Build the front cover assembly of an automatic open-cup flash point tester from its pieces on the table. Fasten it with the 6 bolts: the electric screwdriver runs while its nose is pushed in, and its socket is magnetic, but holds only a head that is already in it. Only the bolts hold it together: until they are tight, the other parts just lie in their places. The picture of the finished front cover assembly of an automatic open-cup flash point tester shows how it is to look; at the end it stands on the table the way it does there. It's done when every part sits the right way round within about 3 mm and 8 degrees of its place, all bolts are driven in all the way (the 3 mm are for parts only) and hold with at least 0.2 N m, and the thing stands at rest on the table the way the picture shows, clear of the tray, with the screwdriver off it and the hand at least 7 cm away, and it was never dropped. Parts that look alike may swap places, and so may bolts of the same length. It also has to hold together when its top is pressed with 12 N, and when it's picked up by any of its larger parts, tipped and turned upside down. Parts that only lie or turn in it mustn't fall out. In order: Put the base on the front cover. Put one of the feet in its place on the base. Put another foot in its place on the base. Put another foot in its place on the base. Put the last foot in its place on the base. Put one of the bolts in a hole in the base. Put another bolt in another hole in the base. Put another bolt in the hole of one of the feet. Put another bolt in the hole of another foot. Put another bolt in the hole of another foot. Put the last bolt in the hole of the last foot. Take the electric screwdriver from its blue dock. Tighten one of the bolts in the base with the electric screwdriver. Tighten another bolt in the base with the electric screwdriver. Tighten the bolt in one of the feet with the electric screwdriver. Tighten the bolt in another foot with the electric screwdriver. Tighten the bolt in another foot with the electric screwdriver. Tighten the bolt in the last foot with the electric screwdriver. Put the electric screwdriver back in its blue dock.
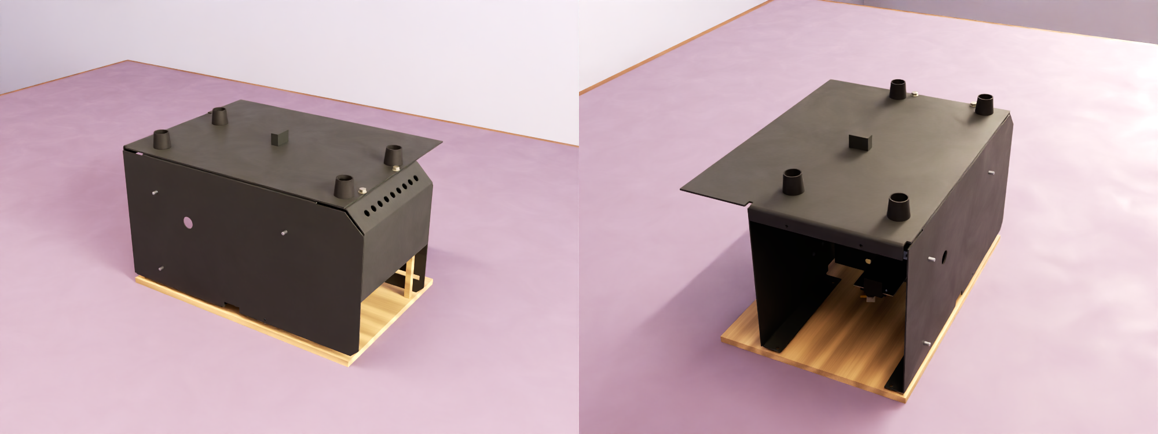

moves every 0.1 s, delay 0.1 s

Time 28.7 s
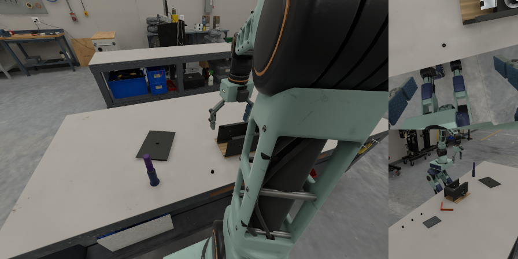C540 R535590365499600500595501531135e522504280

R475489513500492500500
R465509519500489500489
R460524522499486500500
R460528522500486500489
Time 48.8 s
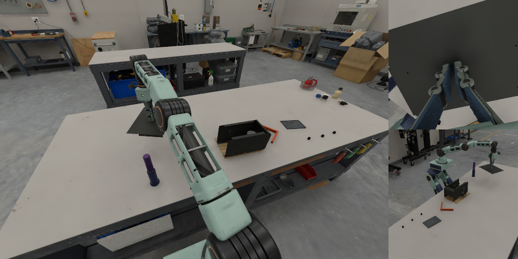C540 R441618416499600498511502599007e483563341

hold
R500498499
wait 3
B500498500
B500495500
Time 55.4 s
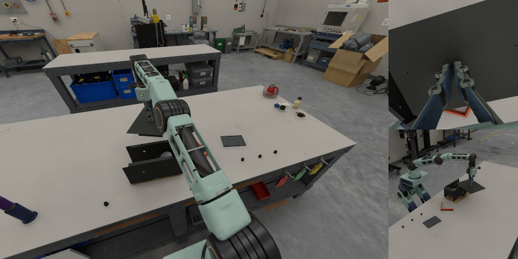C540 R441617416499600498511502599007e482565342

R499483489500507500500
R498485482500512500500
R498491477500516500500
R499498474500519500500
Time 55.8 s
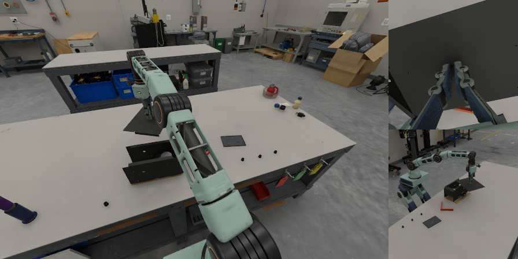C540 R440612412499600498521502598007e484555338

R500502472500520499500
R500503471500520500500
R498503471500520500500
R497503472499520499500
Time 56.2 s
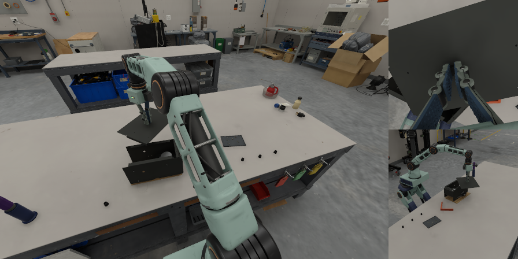C540 R440614399499600499552501585007e489534325

R496502472499520499500
R497501472500519500500
R499501471500519500500
R499502470499520500500
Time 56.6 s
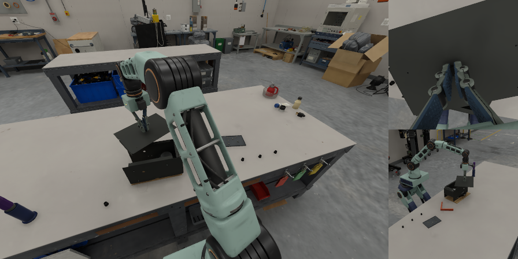C540 R438616388499600500573501568007e489528319

R499503471499520499500
R499502471500520499500
R500503471500520500500
R500507473500518500500
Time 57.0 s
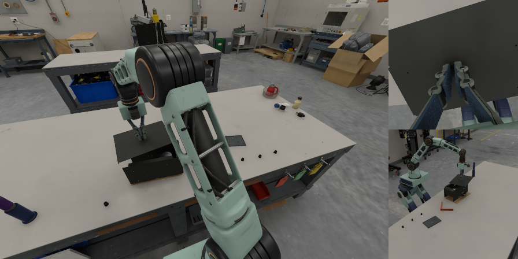C540 R437618376500600500591500542007e489522310

R500512480499513500500
R499516488499508500500
R500514496
R500509499
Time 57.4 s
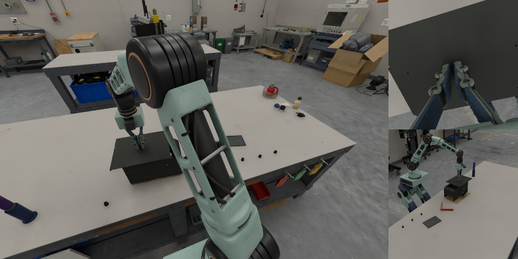C540 R437625367500600500598500522007e488519305

R500503500500500500500
hold
hold
hold
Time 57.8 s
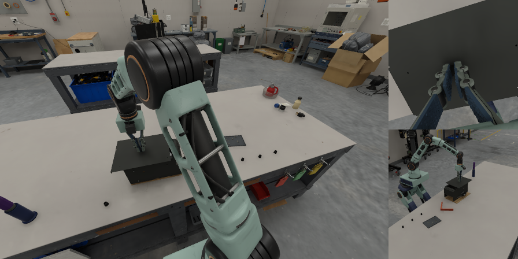C540 R437627367500600500598500522007e488520306

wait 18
R501498501
R502498502
R504499504
R504499504
R504499504
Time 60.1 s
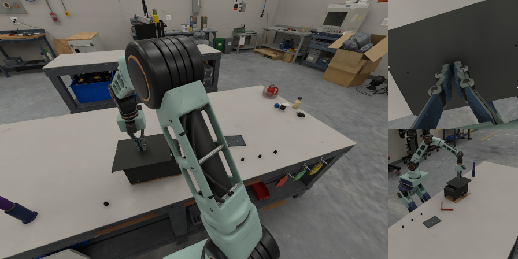C540 R438627368500600500598500522007e488520306

R504498504
R504498505
R504498504
R504498504
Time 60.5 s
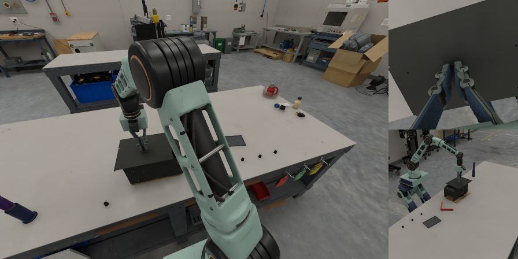C540 R439627370500600500598500522007e488520307

R504497504
R504498504
R504499504
R504499504
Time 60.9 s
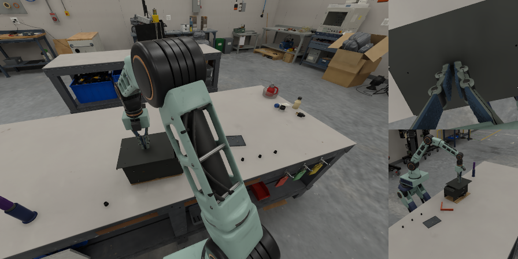C540 R441627371500600500598500522007e489520308

R504498504
R504499504
R504499504
R503500504
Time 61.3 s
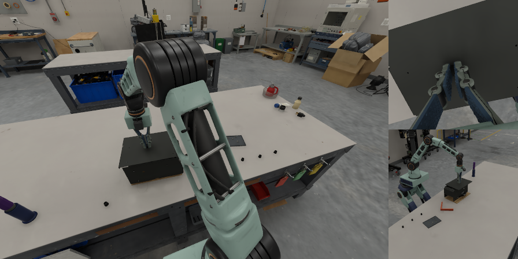C540 R443627374500600500598500522007e489521309

R503500504
R502501503
R501500501
R500500499
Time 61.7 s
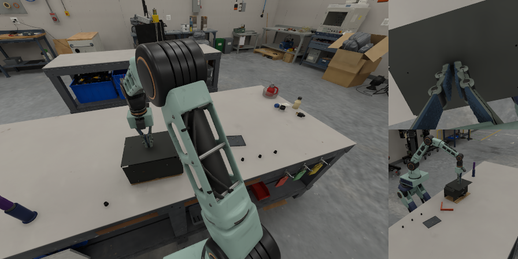C540 R444628375500600500598500522007e489521310

R500500499
R500500500
R501500500
R501500500
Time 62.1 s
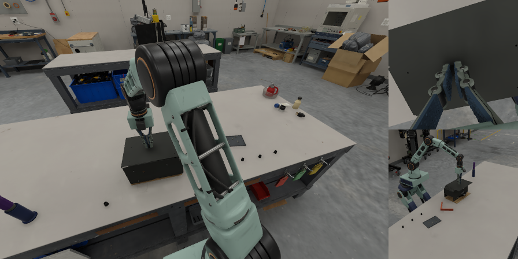C540 R444629375500600500598500522007e489522310

R501500499
R500500499
R500500499
R500501499
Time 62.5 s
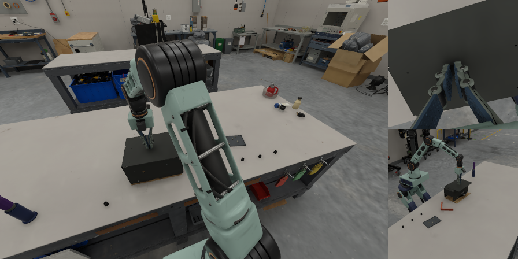C540 R444630375500600500598500521007e489522310

R500501499
R500498500
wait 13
R500497499
R500496499
R500496500
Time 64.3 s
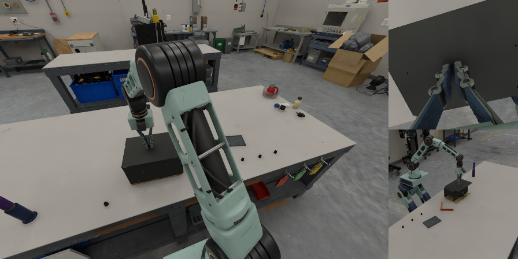C540 R444630375500600500598500521007e489522310

hold
hold
hold
R500499500
R500500500
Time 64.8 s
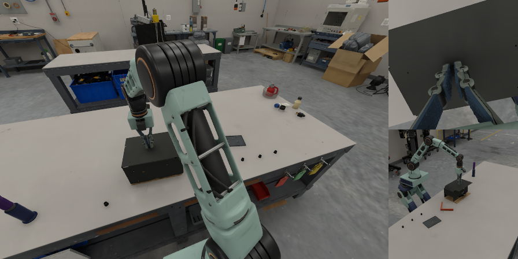C540 R444630375500600500598500522007e489522310

hold
R501499500
hold
hold
hold
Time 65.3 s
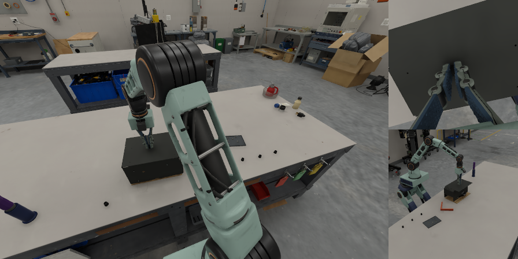C540 R444630375500600500598500522007e489522311

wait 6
R500500500500500500514
hold
hold
hold
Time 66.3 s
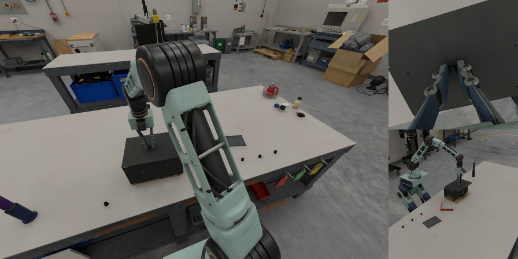C540 R444630375499600500598501522022e489522311

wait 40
R500500500
R500495500
R501487501500500500504
R510479501500501500500
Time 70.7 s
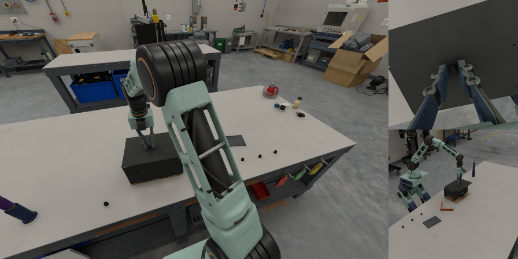C540 R444629375500600500598500522021e489522310

R522478501500503500500
R538486503500504500500
R549495506500504500500
R553500505499505500500
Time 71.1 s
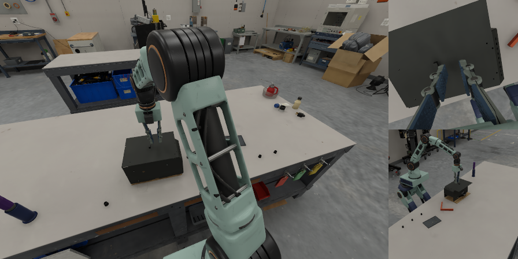C540 R456621376499600501598500517026e495517307

R554501503499505500503
R553502504500505500500
R552502505500505499500
R552504505500506499500
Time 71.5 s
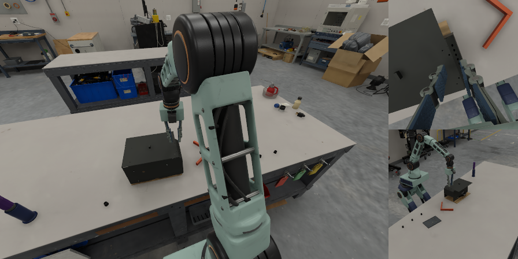C540 R480622378499600500600501510029e504513304

R550507504500505499500
R550513503500505499500
R549518503500505500500
R550519503500505500504
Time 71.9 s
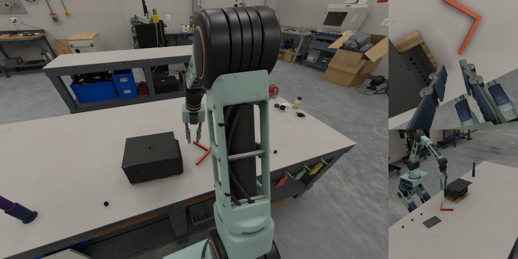C540 R502626379499600500600501502029e511512304

R550518504500505499500
R549518504500504499500
R549520503500505500497
R546519503500505500500
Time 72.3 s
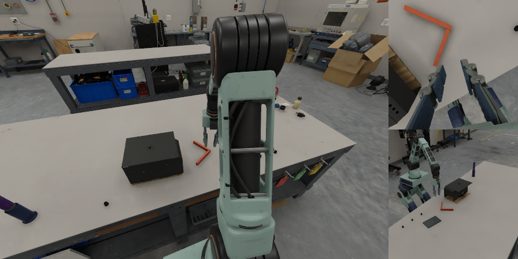C540 R524635380499600500600501495032e517514308

R545518504500504499500
R547518504500505499500
R548518503501505500500
R549518503501505500500
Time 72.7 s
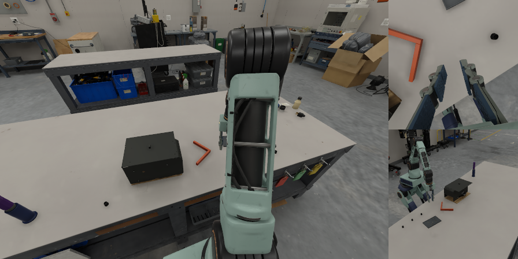C540 R544643381499600500599501487030e523518315

R547517503500505499500
R544517503500504499500
R540517503501504500500
R533516501501503500500
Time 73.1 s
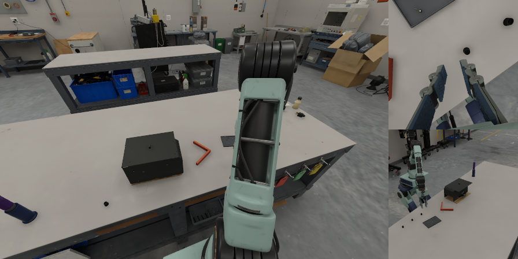C540 R564650382499600500598501481030e532524322

R525516500500502499500
R513514500
R505511500
R500506501
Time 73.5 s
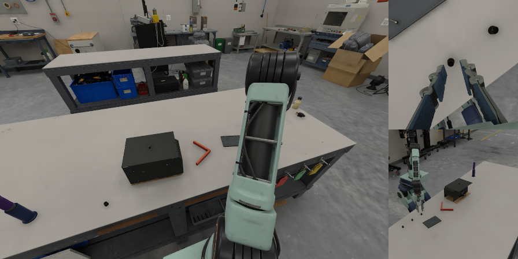C540 R572657382499600500598501478030e539529326

hold
R499500500
hold
hold
hold
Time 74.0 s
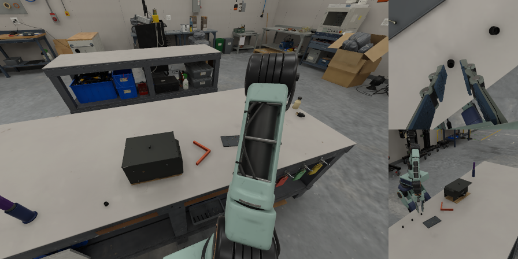C540 R572658383500600500598500478030e539529327

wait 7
R500501500
R499505500
R498510500500501500503
R497515500500501500503
R497516500500500500492
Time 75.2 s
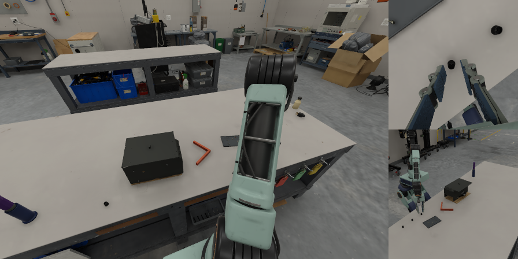C540 R572661383500600500597500478033e539530328

R498514500
R499509501
R500505500
R500501500
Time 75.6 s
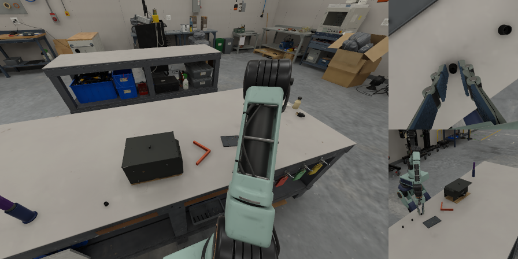C540 R571666383499600500598500478023e540533330

hold
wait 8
R500500500500500500476
hold
hold
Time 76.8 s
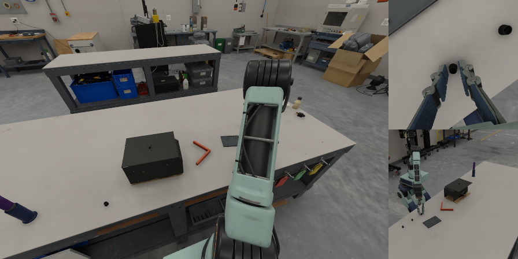C540 R571666383500600500597500478018e540533330

hold
hold
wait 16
R500498500
R499492500
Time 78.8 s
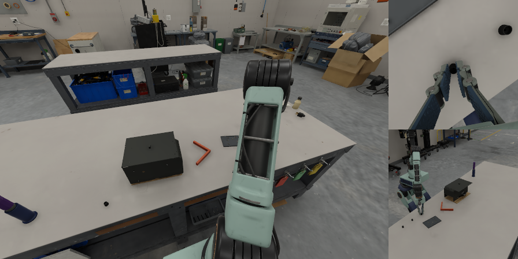C540 R571666383500600500597500478014e540533330

R494484499500498500500
R482478497500492500500
R470474495500486500500
R461472492500482500500
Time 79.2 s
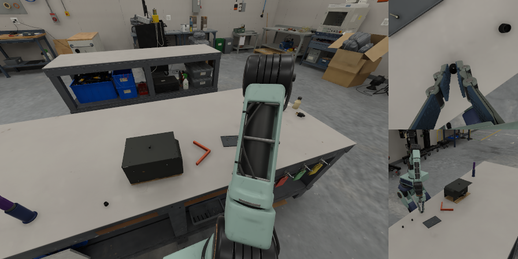C540 R567660382499600500599501483014e537529327

R455472491499479500500
R453473492499478500500
R453473493499478501500
R453473492499478501500
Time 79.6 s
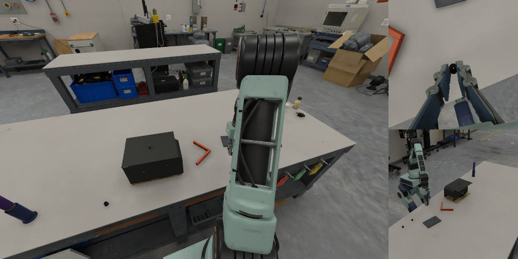C540 R549648379500600500599500513014e529519316

R453473490499478500500
R451473490499477500500
R451475491499478501500
R453477491499478501500
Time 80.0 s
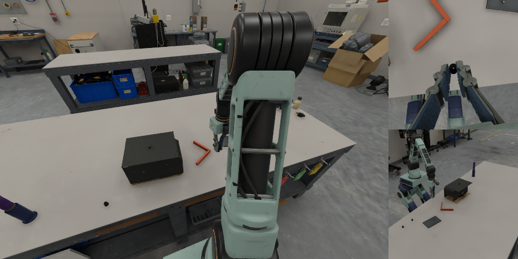C540 R528636376500600500589500546014e522512306

R453476490500478501500
R453474489500478500500
R453474489499477500500
R451478489499477500500
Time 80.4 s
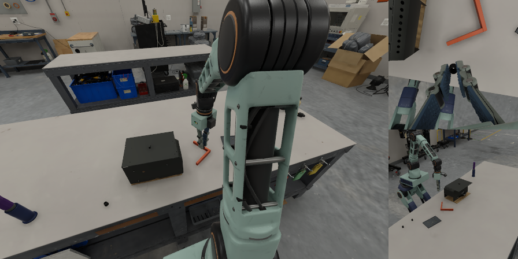C540 R505623371500600500566500575014e517508296

R450484490500477501500
R453491490500477501500
R458498491499479501500
R466505492499483500500
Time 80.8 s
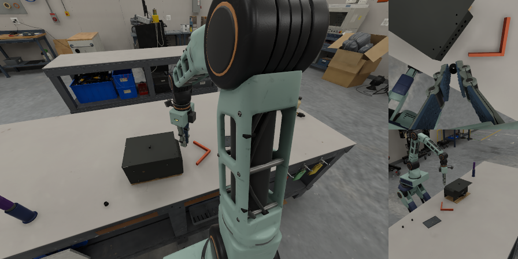C540 R487617367500600500540500592014e514508294

R476510493500489500500
R488512496500494501500
R497510498
R500506500
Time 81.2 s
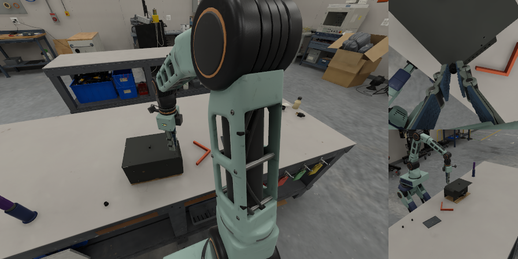C540 R476622365500600499522501598014e511509297

hold
hold
hold
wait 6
R501502499
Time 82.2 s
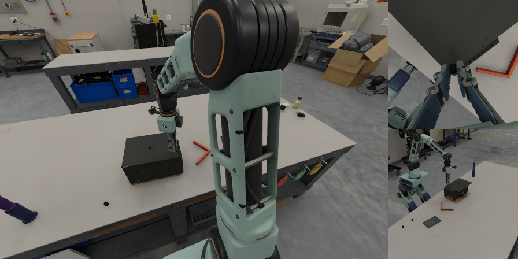C540 R476622365500600499522501598014e511509298

R502507498
R503510498
R502511500
R501510500
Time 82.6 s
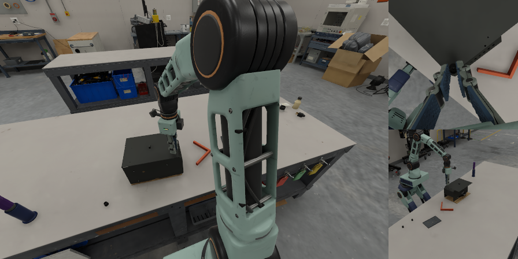C540 R477626364500600499522501598014e511510298

hold
hold
hold
hold
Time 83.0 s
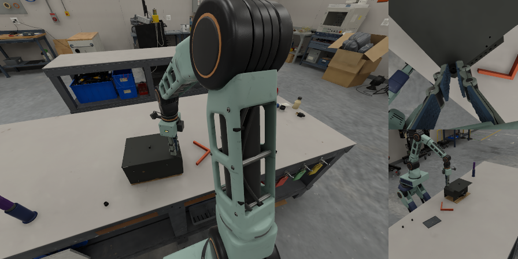C540 R477628364500600499522501598014e511510299

hold
R500501500
R499502500
R499502500
R499502500
R500502500
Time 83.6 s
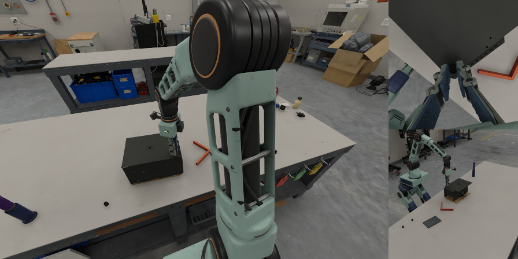C540 R476628364500600499522501598014e511510300

R500502500
R500500500
hold
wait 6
R500500500500500500514
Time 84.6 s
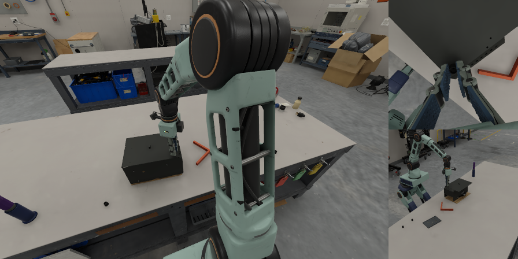C540 R476628364500600499522501598014e511510300

R500500500500500500511
hold
R500499500
hold
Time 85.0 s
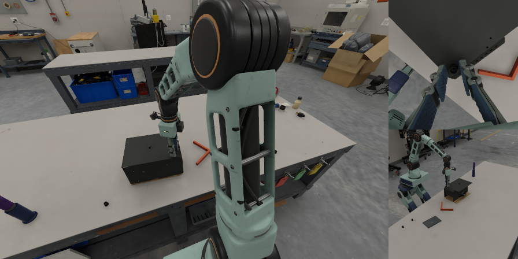C540 R476628364500600499522501598025e511510300

hold
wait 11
R500494500
R497487498
R487486492
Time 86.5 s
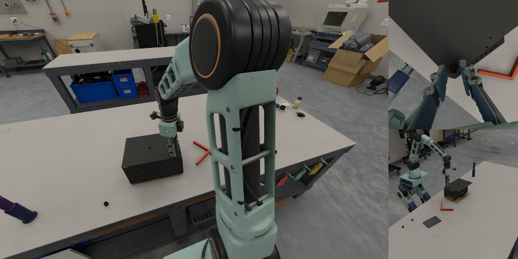C540 R476627364500600499522501598025e511510299

R474489485500500500504
R463494480
R457498477
R454500475
